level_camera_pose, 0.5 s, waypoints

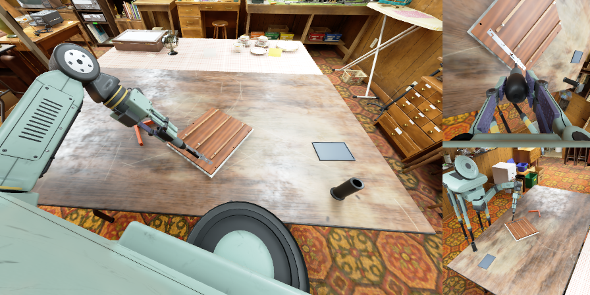R -177 358 319, 51 86 2, 85 -51 12, 36. Base. Head 19 53. Camera 1290, 0 80 60, 100 0 0
R456589330551586502585449512036 B500500500 E500500

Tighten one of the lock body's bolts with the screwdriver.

R456590330551586502585449512000
